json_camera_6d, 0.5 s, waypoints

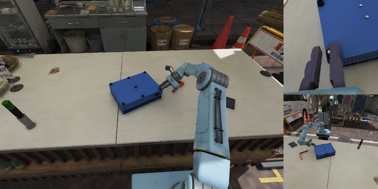R 127 -55 876, -83 55 4, -40 -65 64, 15. Base. Camera 701, 0 -70 -72
{"arm": {"position": [0.127, -0.055, 0.876], "rotation": [-0.380, -0.519, -0.765, -0.398, -0.655, 0.642], "gripper": 0.015}, "base": [0.000, 0.000, 0.000]}

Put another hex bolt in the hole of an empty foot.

{"arm": {"position": [0.126, -0.057, 0.877], "rotation": [-0.379, -0.520, -0.766, -0.399, -0.655, 0.642], "gripper": 0.011}, "base": [0.000, 0.000, 0.000]}
